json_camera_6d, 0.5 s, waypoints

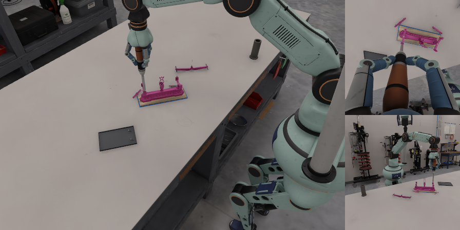R -119 -208 1030, 0 71 71, 100 3 -4, 22, tips 0 -25 145, 15 7 144, -14 6 144. Base. Camera 836, -1 -69 -73
{"arm": {"position": [-0.119, -0.208, 1.030], "rotation": [0.053, -0.705, 0.707, 0.999, 0.035, -0.040], "gripper": 0.022, "thumb": [0.000, -0.025, 0.145], "index": [0.015, 0.007, 0.144], "middle": [-0.014, 0.006, 0.144]}, "base": [0.000, 0.000, 0.000]}

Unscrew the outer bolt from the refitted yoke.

{"arm": {"position": [-0.119, -0.207, 1.034], "rotation": [-0.453, -0.630, 0.631, 0.891, -0.332, 0.308], "gripper": 0.007, "thumb": [-0.001, 0.005, 0.128], "index": [-0.006, -0.010, 0.127], "middle": [0.010, -0.015, 0.123]}, "base": [0.000, 0.000, 0.000]}
